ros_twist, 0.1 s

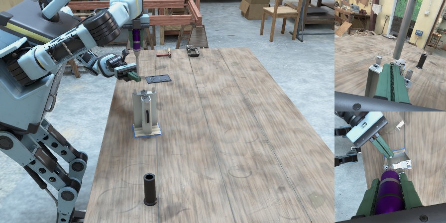R 452 4 391, -1 0 -100, 99 17 -1, 32. L 447 15 223, 57 -82 -6, -82 -57 0, 2. Base. Camera 533 -1383 831, 3 87 -49, 100 -4 -1

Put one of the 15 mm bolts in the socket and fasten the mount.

right_twist: {linear: {x: 0.000, y: 0.015, z: -0.023}, angular: {x: 0.00, y: 0.00, z: 0.00}}
right_gripper: {position: 0.000}
left_twist: {linear: {x: 0.000, y: 0.000, z: 0.000}, angular: {x: 0.00, y: 0.00, z: 0.00}}
left_gripper: {position: 0.005}
cmd_vel: {linear: {x: 0.000, y: 0.000}, angular: {z: 0.00}}
